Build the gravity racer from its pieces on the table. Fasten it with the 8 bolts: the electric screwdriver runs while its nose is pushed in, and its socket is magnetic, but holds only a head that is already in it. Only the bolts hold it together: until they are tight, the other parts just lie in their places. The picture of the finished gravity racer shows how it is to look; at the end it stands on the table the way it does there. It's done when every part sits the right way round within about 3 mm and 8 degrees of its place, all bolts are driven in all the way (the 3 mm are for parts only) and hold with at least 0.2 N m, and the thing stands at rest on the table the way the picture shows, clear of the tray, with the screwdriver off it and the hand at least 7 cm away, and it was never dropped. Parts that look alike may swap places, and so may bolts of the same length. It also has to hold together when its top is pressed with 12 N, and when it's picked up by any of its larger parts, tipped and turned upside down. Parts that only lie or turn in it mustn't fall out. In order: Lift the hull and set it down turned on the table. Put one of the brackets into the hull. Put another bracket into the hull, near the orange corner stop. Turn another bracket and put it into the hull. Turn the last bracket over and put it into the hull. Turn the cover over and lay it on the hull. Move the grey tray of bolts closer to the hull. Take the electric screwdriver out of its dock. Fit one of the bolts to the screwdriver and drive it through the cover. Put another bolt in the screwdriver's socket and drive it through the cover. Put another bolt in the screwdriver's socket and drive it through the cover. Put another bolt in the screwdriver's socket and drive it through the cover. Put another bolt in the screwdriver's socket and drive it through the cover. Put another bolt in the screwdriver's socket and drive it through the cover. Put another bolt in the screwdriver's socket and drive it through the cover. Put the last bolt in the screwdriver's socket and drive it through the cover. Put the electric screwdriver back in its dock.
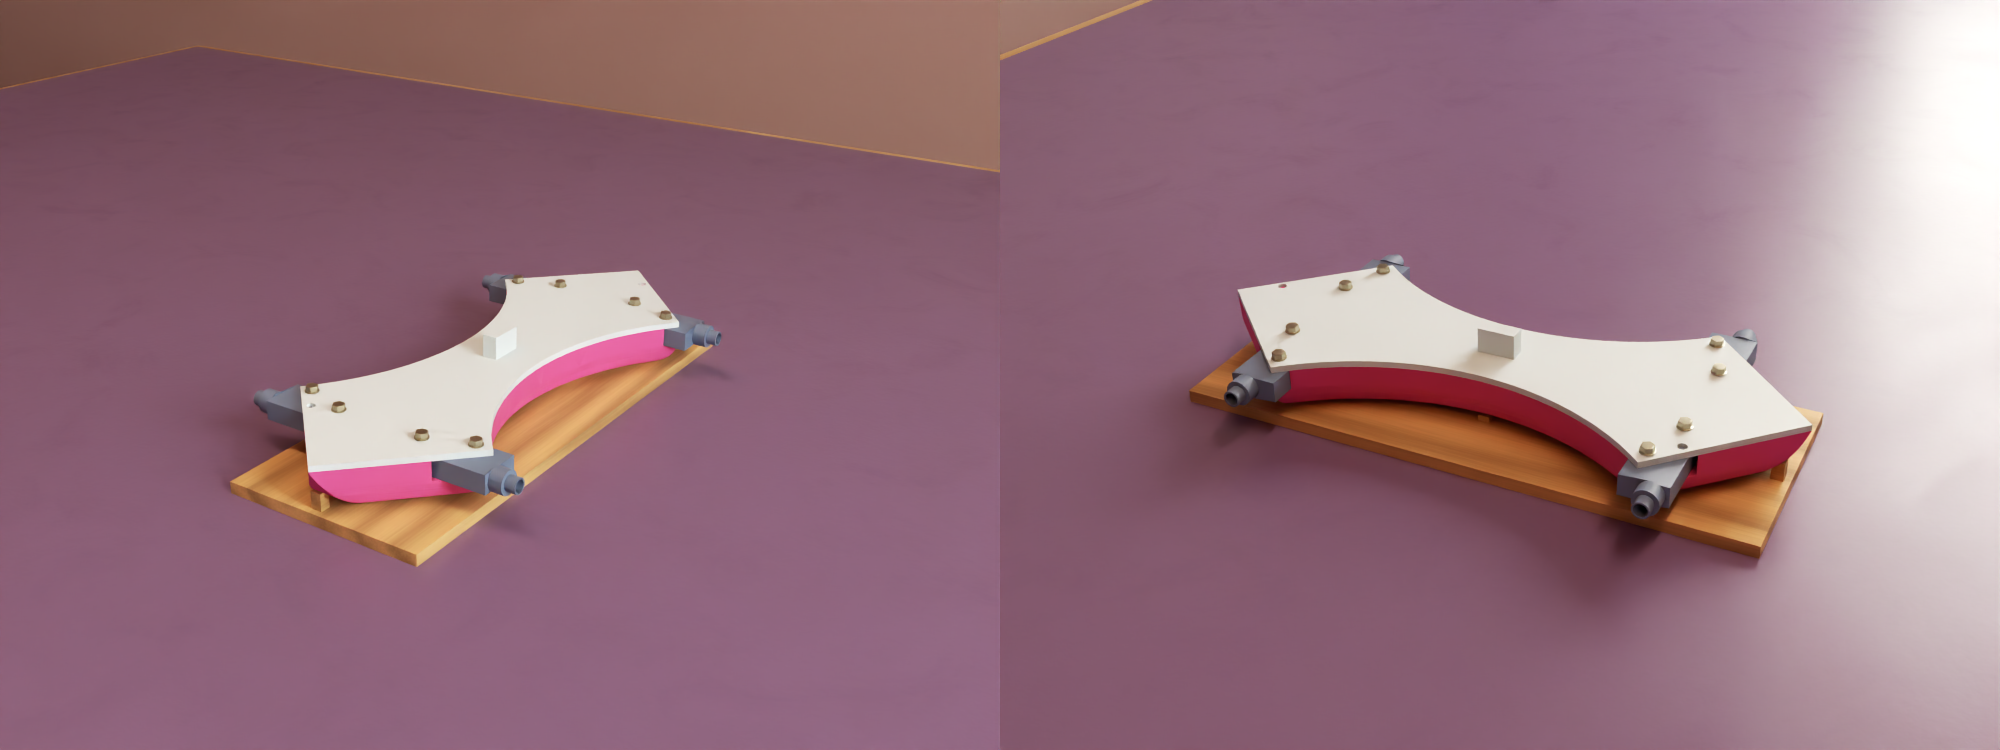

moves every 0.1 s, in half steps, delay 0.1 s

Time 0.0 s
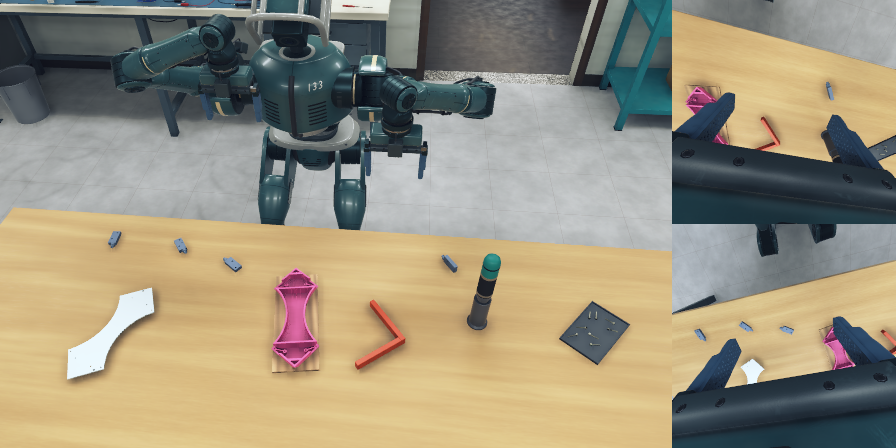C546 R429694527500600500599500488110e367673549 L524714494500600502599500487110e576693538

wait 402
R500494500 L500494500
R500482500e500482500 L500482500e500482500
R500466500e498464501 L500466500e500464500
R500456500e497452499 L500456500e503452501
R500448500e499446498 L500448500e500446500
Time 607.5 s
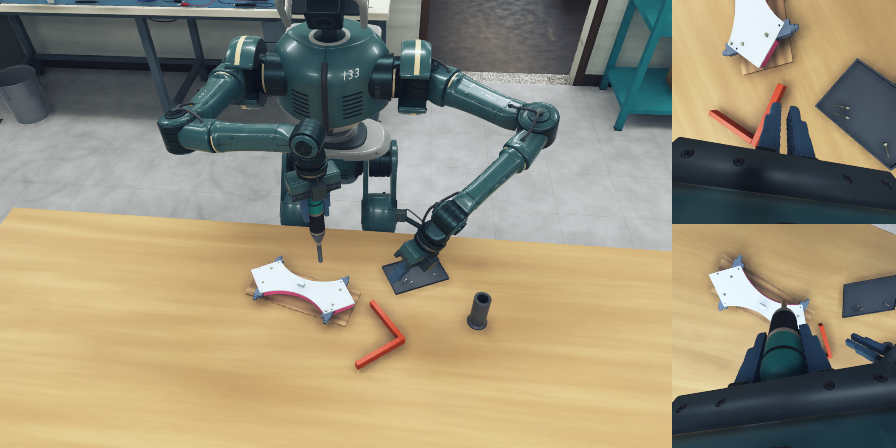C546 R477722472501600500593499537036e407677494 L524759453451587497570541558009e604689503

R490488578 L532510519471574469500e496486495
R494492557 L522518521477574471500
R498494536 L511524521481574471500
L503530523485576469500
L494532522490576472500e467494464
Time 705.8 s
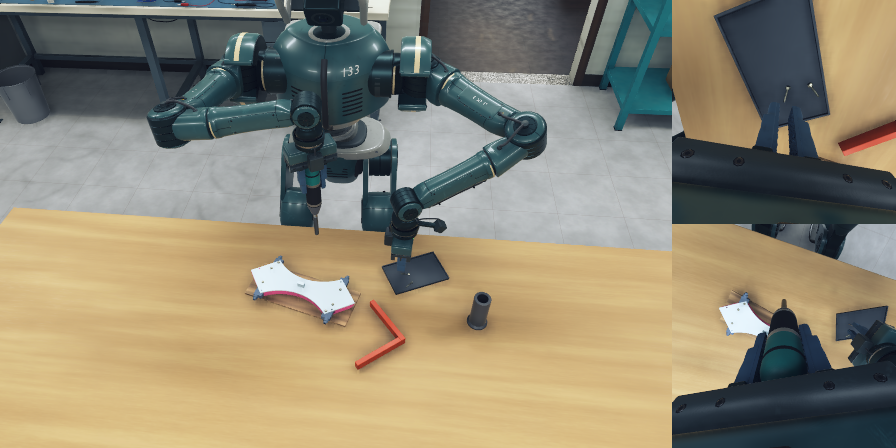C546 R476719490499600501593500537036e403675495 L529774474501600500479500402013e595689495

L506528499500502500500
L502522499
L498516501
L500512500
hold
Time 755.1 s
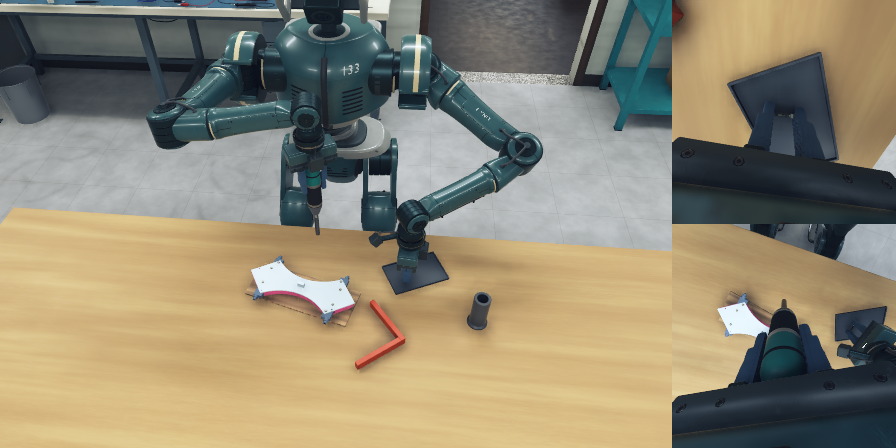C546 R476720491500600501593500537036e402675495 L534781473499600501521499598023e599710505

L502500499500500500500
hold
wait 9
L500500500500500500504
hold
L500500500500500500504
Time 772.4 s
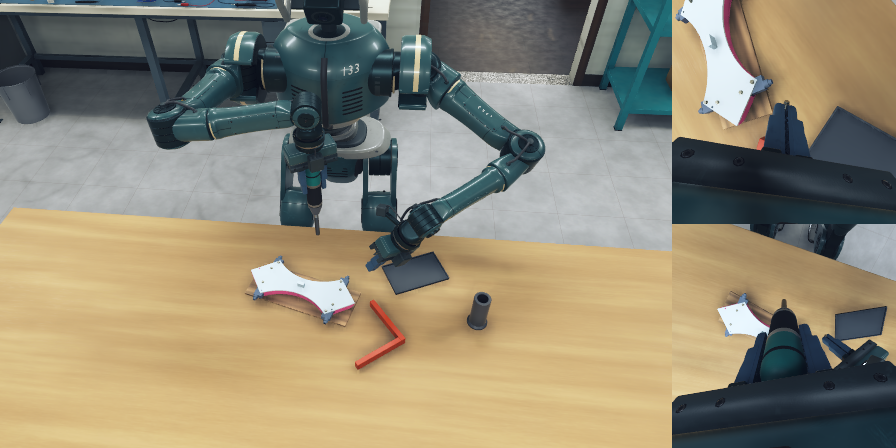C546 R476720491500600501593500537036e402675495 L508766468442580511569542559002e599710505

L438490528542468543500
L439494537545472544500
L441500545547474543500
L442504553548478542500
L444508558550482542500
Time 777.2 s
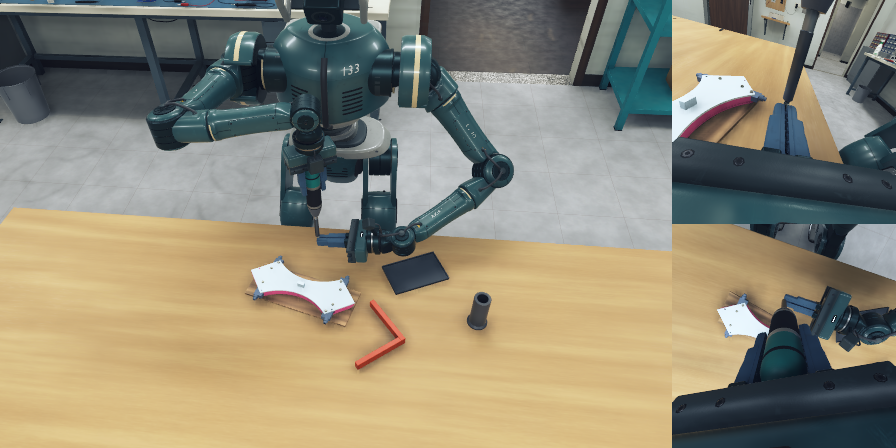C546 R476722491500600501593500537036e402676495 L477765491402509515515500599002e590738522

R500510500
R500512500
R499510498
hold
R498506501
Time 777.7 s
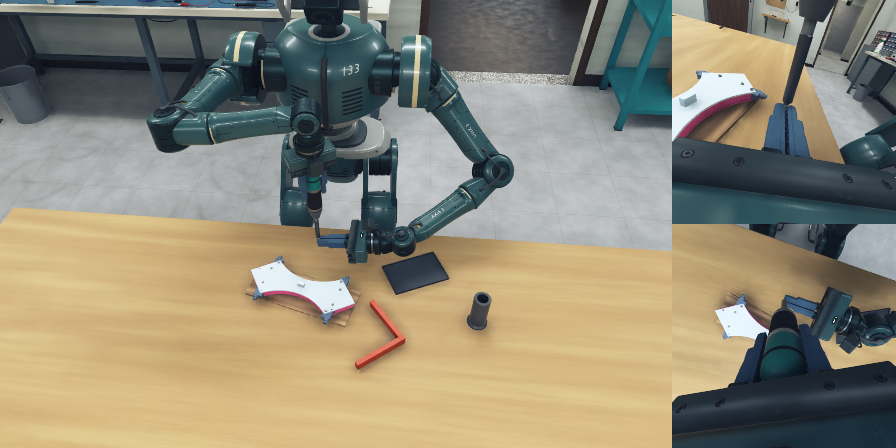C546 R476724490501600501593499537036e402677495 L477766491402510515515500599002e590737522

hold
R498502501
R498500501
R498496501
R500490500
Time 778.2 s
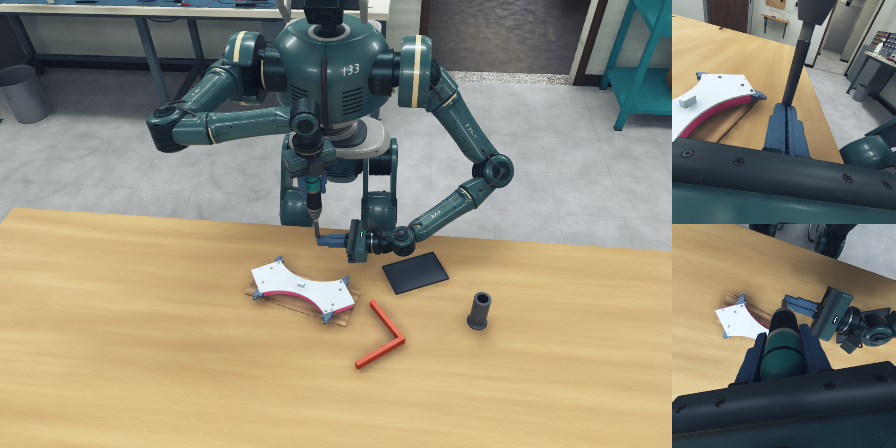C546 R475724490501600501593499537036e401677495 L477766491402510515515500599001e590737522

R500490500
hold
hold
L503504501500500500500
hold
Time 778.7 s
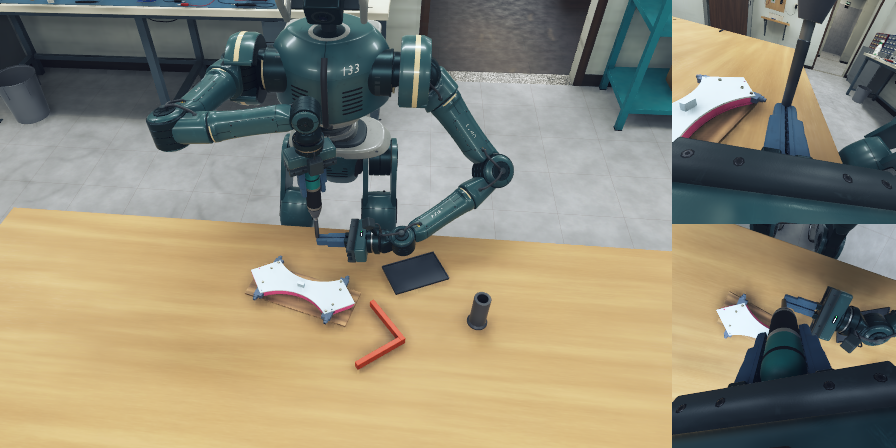C546 R475723490500600501593499537036e402677495 L477765491401509515515500599002e590738522

hold
L500502500
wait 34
L500504500500500500515
L500504500500500500506
L501504502499500498505
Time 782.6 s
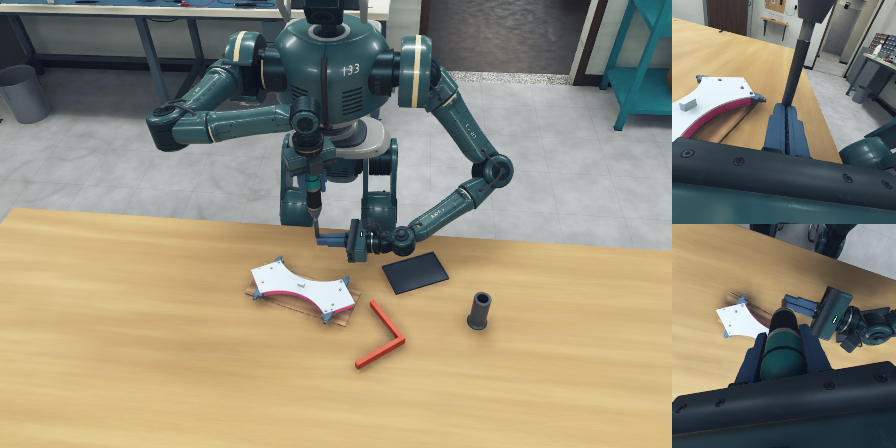C546 R475723490500600501593499537036e402677495 L477765491401508515515500599004e590738522

hold
L500500500500500500500
L500498500
L503498501
L509498501
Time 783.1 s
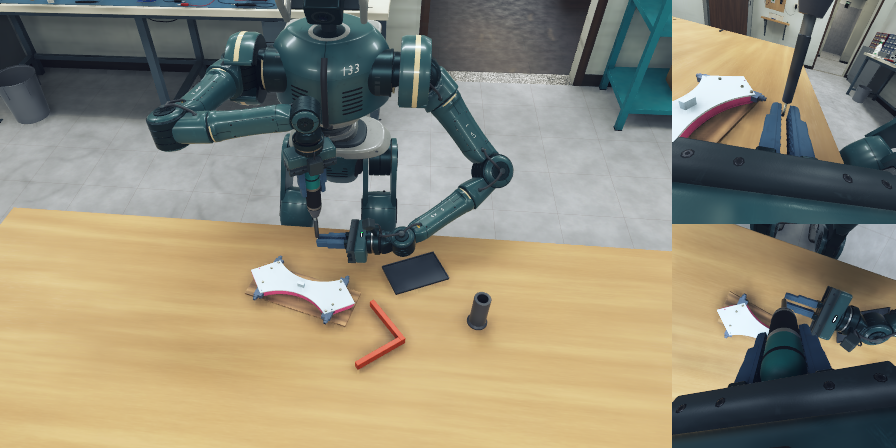C546 R475723490500600501593500537036e402677495 L477765491402509515515500599009e590738522

R493498494 L515498500
R480498483 L517498499
R462498466 L512498497500500496500
R443500448 L502500495499498487500
R431502436 L495504493499496477503e515464463
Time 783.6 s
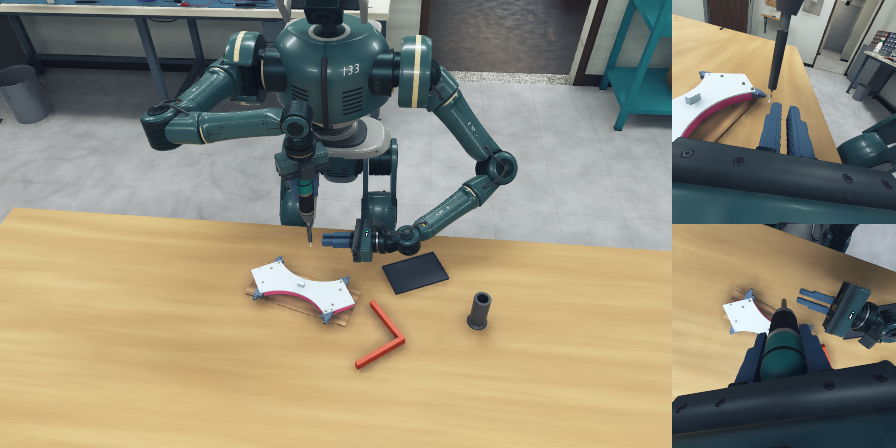C546 R469723485500600501593499537036e398677497 L480765490402511515515500599009e593736523

R430500436 L491506493500496463503
R434498441 L490506491498494455497
R442498446 L491506489496494456500
R450502454 L492504491498494460500
R454502459 L494502492499494461500e471422426
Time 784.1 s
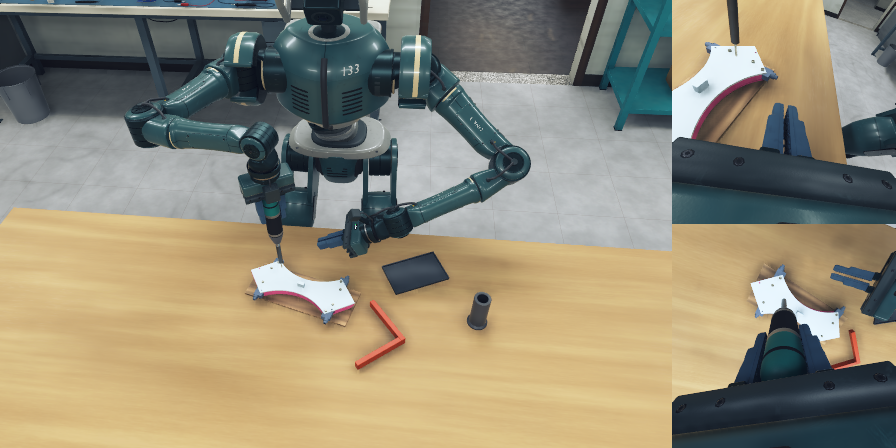C546 R452724469501600501593499537036e387679503 L478766488411545509510498600004e594720506

R458502462 L493504488499494457500e464456446
R458502463 L488506483500490450500e451484456
R463508470 L483504475499486446500
R475516482 L474500470501480445500
R489520494 L461498464501474456504
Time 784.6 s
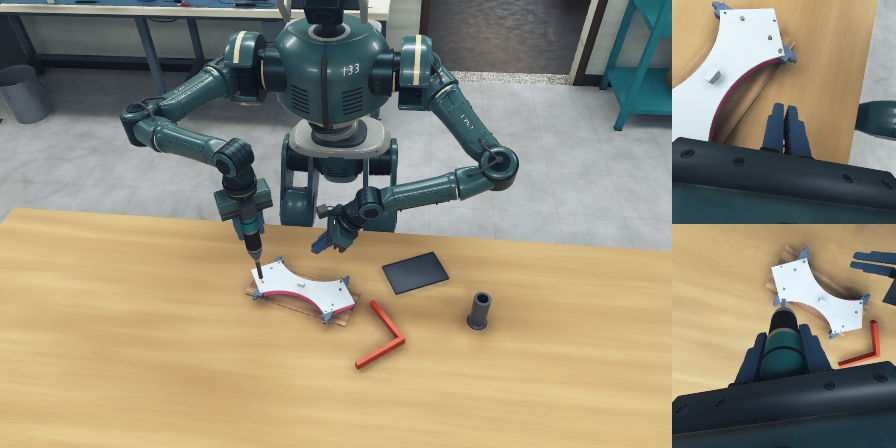C546 R441726459501600501593499537036e383680505 L474767484439579502500497600004e582708490

R499514498 L446496455500470478500
R502506499 L436496451497470503503
L432498453492470527500
R501498502 L437502459487474540500
L451506466484480544500
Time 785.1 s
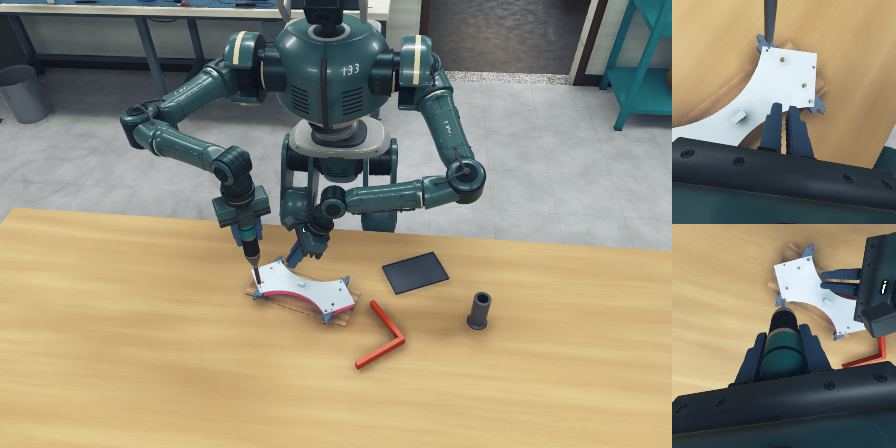C546 R440729459500600501593499537036e383682506 L458766472443580485472499596007e563710483

L466510477485486537500
L482522488490492524500
L493528494
L497522499497500503500e499514507
L499516503499500503500
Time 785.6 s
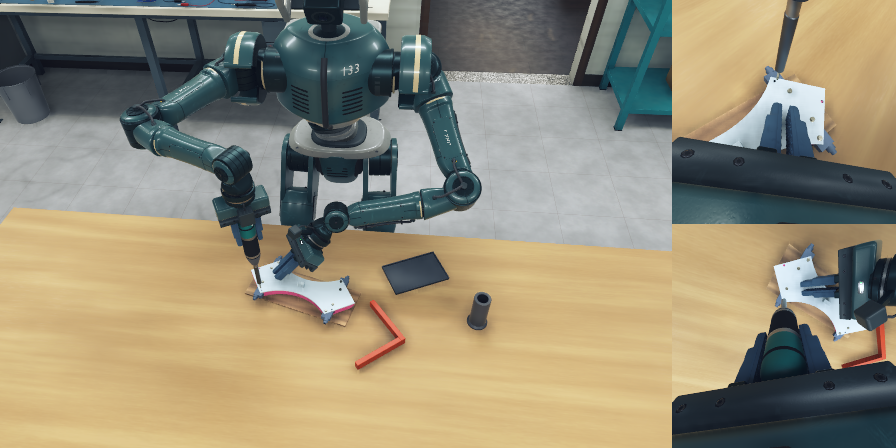C546 R440729459500600501593499537036e383682506 L451771467428564473464500593007e563724490

L501510502
L503508501
L503508501
hold
hold
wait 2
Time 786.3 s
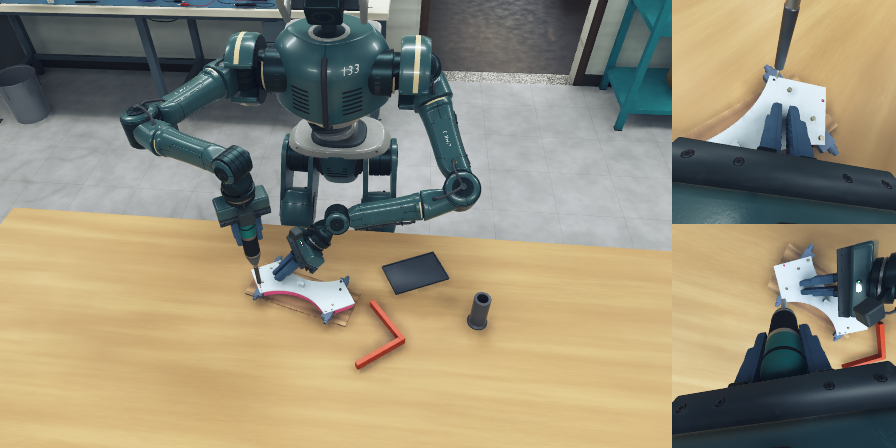C546 R440729459500600501593499537036e383682506 L451772468427563472464500593007e563725491

hold
hold
hold
hold
hold
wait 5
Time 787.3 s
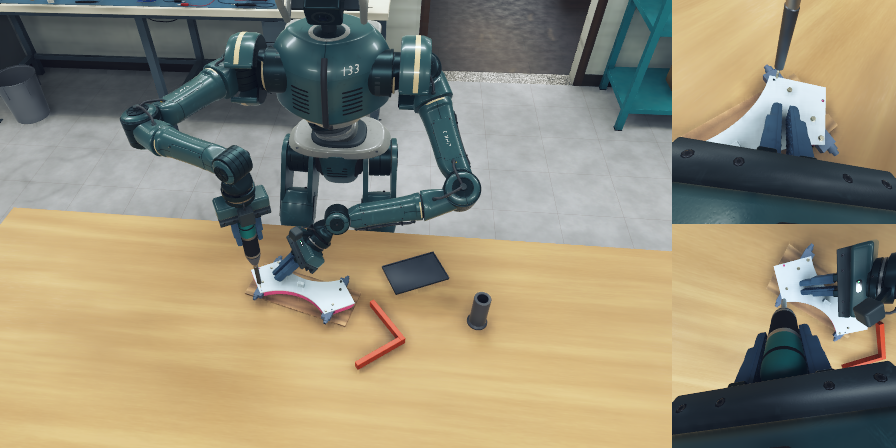C546 R440729459500600501593499537036e383682506 L451772468427563472464500593007e563726491

hold
hold
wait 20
R501500497
R502502495
R503504497
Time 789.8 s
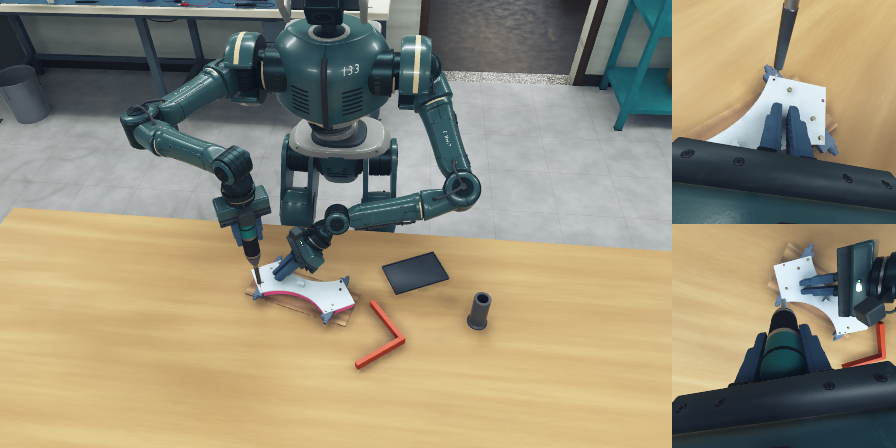C546 R440729459500600501593499537036e383682506 L451772468427563472464500593007e563725491

R501502497
R499502498
R500502500
R500502500
R500502500
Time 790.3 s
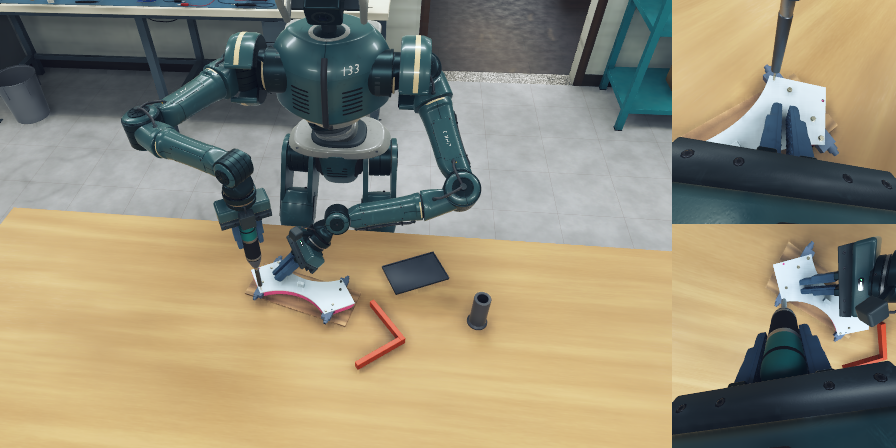C546 R440731458500600501593499537036e383683505 L451772468427563472464500593007e563725491

R499502498
hold
R500502500
R500506500
R499508498
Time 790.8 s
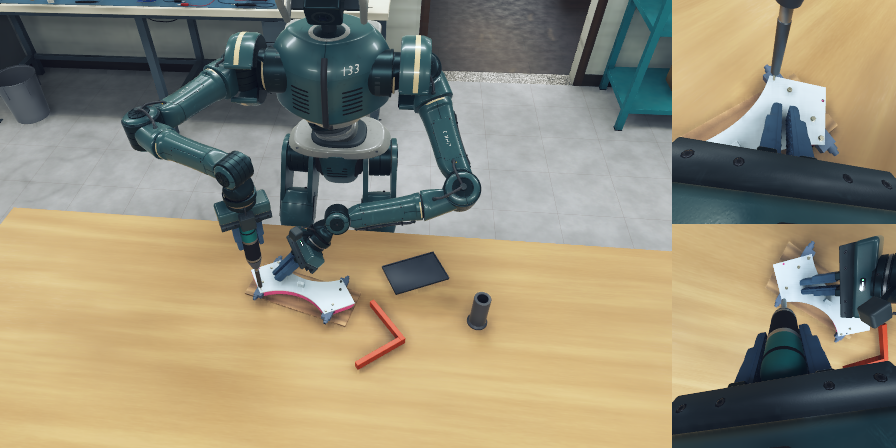C546 R440732458500600501593499537036e383684505 L451772468427563472464500593007e563725491

R499506498
R500504500
hold
hold
hold
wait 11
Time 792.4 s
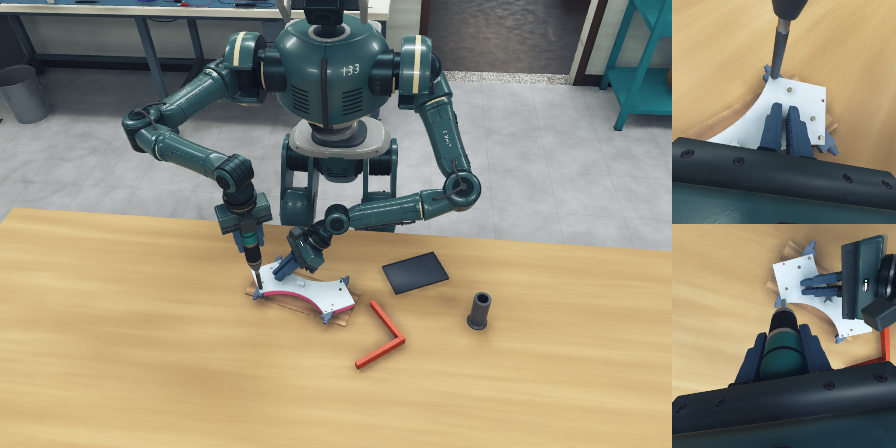C546 R440734458501600501593499537036e383685505 L451772468427563472464500593007e563725491

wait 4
R500504500
R500510500
R500514500
hold
R499510498
R499510498
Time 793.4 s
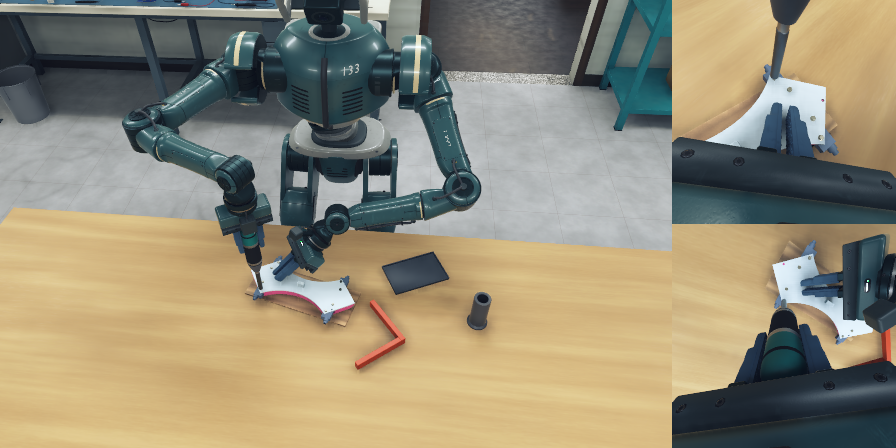C546 R440734458500600501593499537036e383685505 L451772468427563472464500593007e563725491

R499512498
hold
hold
R500512500
hold
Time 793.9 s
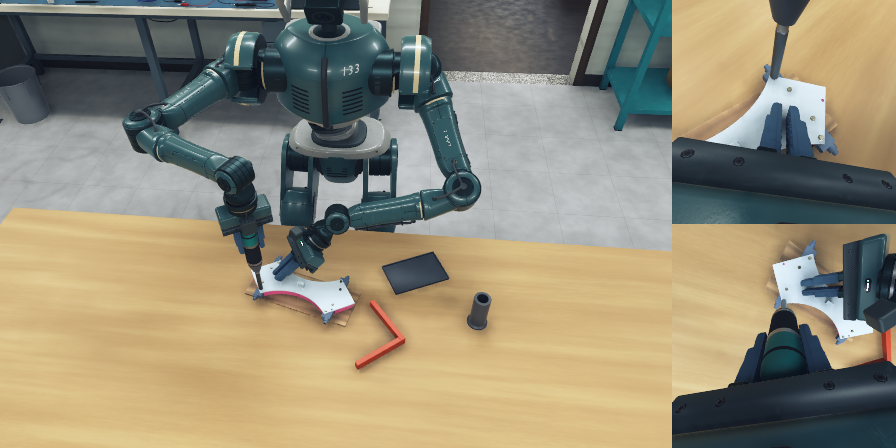C546 R440735458500600501593499537036e383685505 L451772468427563472464500593007e563726491

hold
hold
hold
hold
R497512499
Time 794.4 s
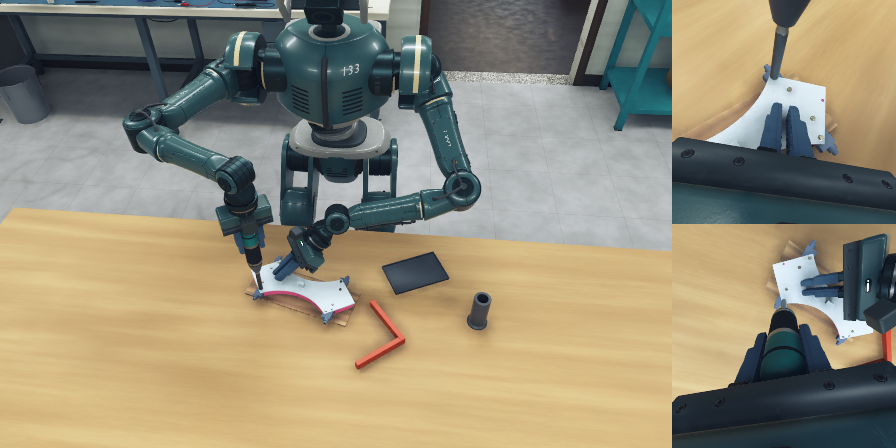C546 R441735458500600501593500537036e383685505 L451772468427563472464500593007e563726491

hold
hold
hold
R500512500
hold
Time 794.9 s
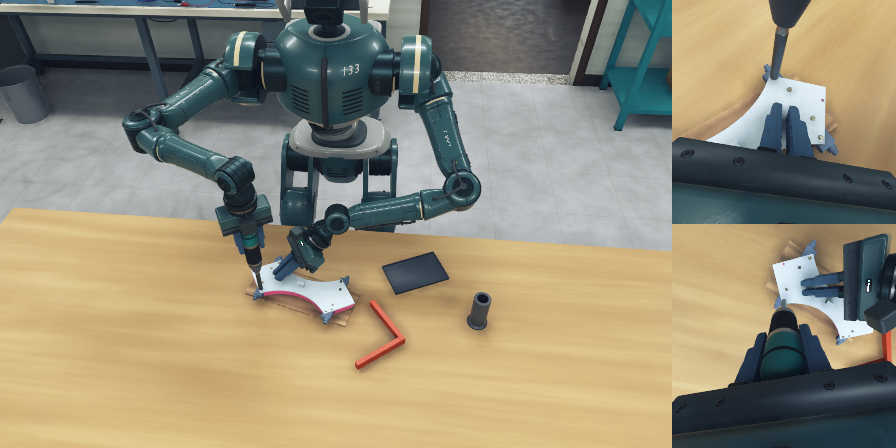C546 R440735458500600501593499537036e383685505 L451772468427563472464500593007e563726491

hold
R499512498
hold
hold
hold
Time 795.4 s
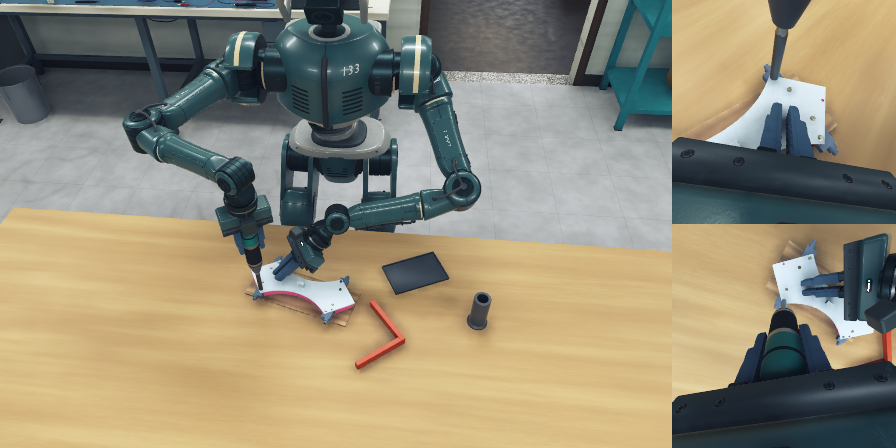C546 R440735458500600501593499537036e383685505 L451772468427563472464500593007e563726491

hold
R500512500
hold
R499512498
hold
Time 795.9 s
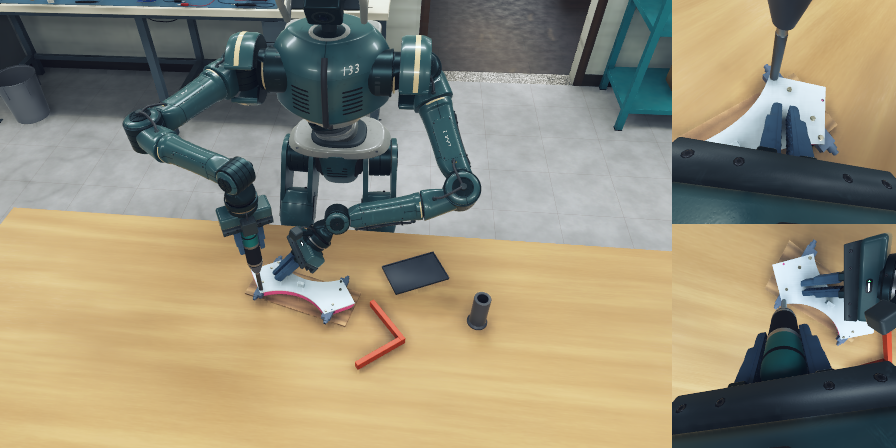C546 R440736458500600501593500537036e383686505 L451772468427563472464500593007e563726491

hold
hold
R498512501
hold
R499512498
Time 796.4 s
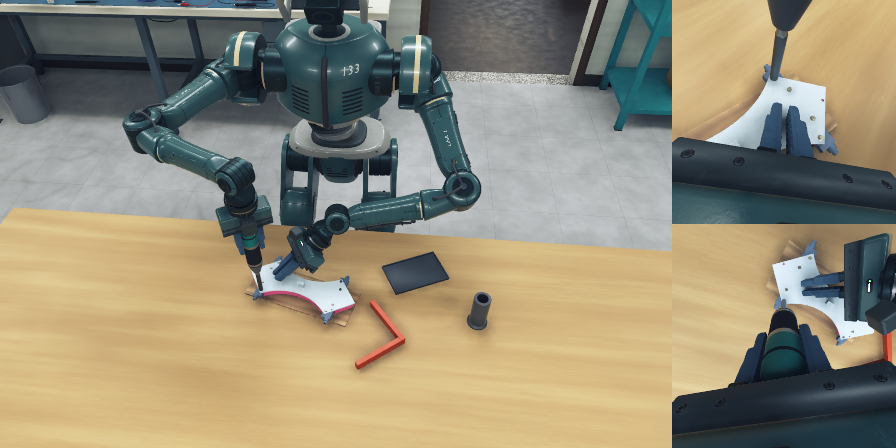C546 R440736458500600501593499537036e383686505 L451772468427563472464500593007e563726491

R499512498
hold
hold
hold
R499512498
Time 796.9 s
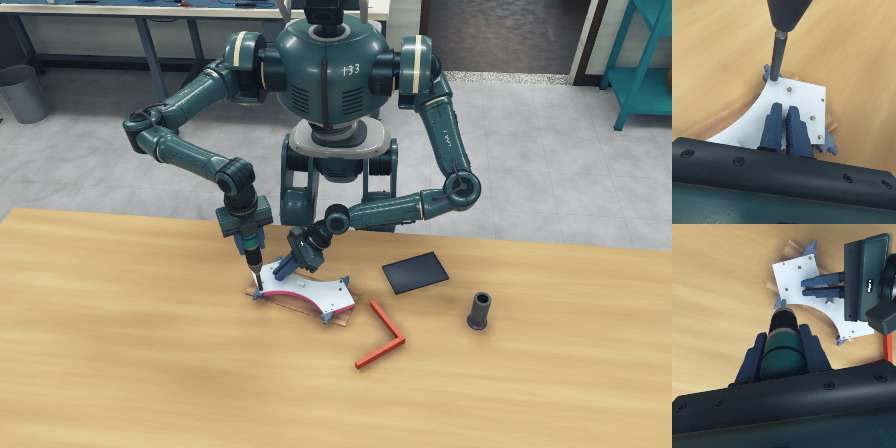C546 R440736458500600501593499537036e383686505 L451772468427563472464500593007e563726491

hold
R500512500
hold
hold
R499512498
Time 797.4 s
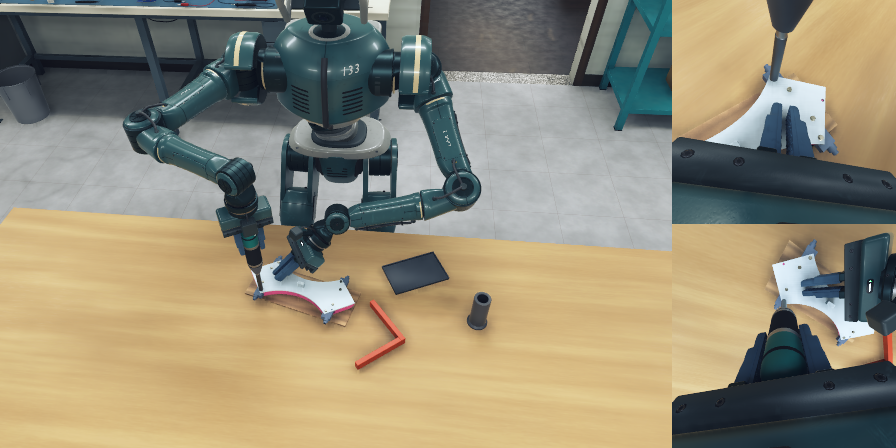C546 R440736458500600501593500537036e383686505 L451772468427563472464500593007e563725491

hold
hold
hold
hold
R500512500
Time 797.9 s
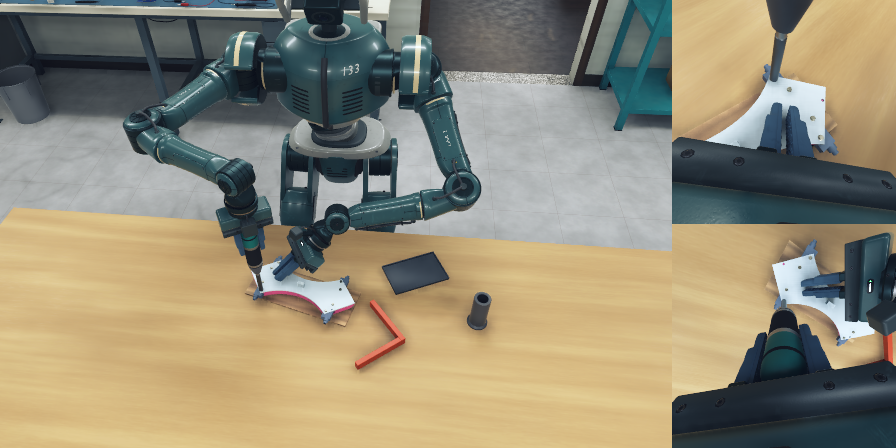C546 R440736458500600501593499537036e383686505 L451772468427563472464500593007e563726491

hold
R497512499
hold
hold
hold
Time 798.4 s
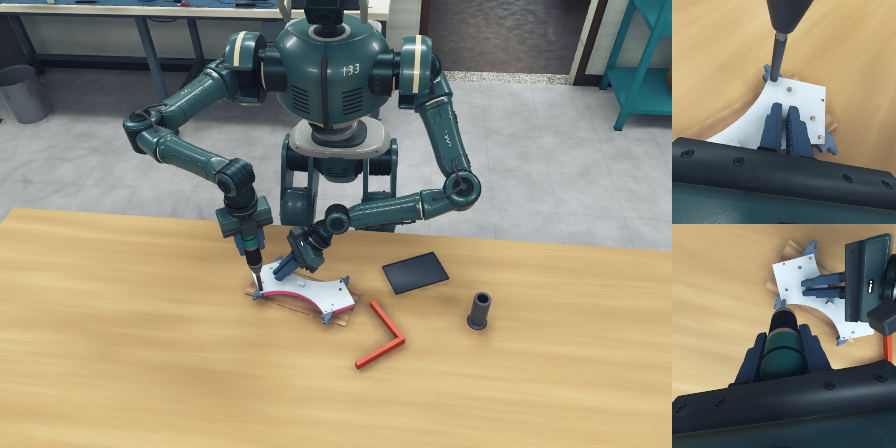C546 R440736458501600501593499537036e383686505 L451772468427563472464500593007e563726491

hold
hold
Re504548500
hold
hold
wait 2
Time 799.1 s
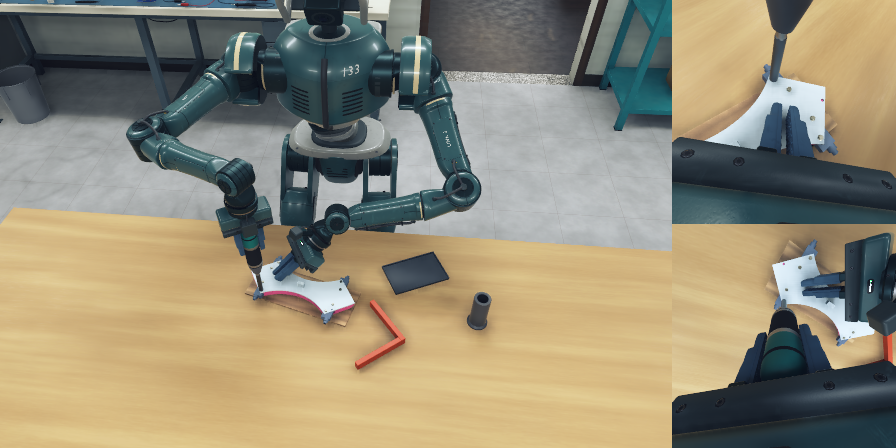C546 R440736458500600501593499537036e384691505 L451772468427563472464500593007e563726490

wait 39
R499510498
R499506498
R499498498
R499490498
R499484498
R498476501
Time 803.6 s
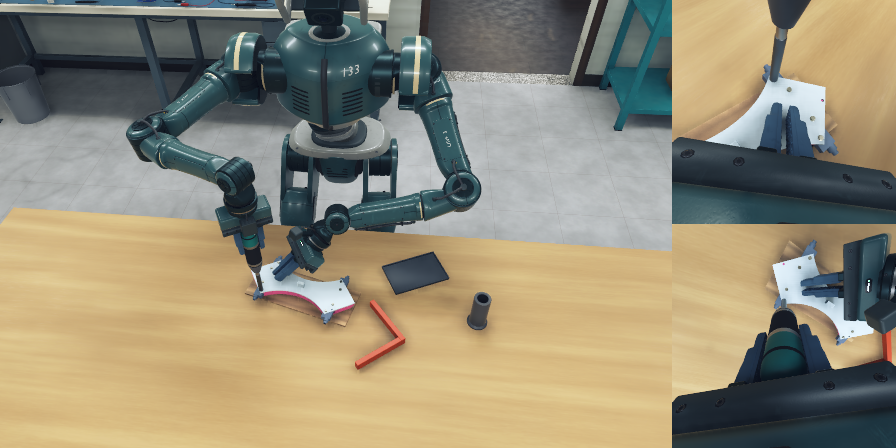C546 R440735458500600501593499537036e384691505 L451772468427563472464500593007e563726490

R500462500 L503506501
R502456499 L503504501
R508450499e508466492 L504488500
R516448496e511454491 L506468499
R537454489 L519448505
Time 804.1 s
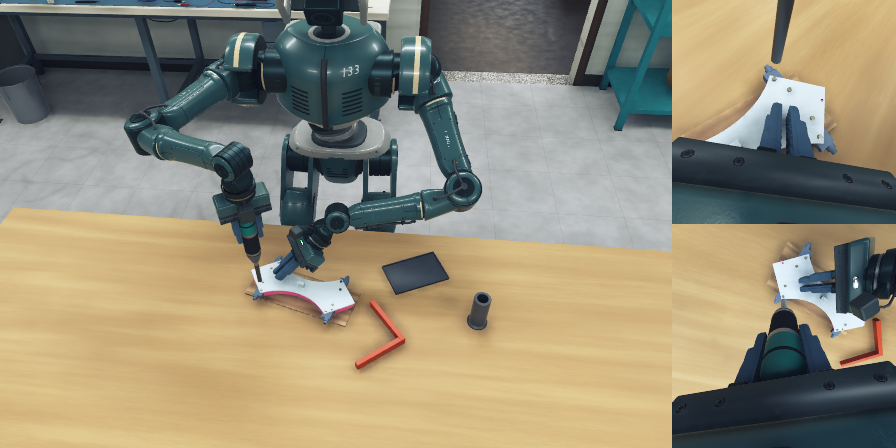C546 R441725458501600501593499537036e385686504 L451771468428563472464500593007e564725490

R561466480 L536436513
R583476476500498500500 L556442515504500494500e552460489
R597474472e586476461 L573448513507498486500
R597476472 L591466509513498479500
R597476472497498499500 L603478502519498472500
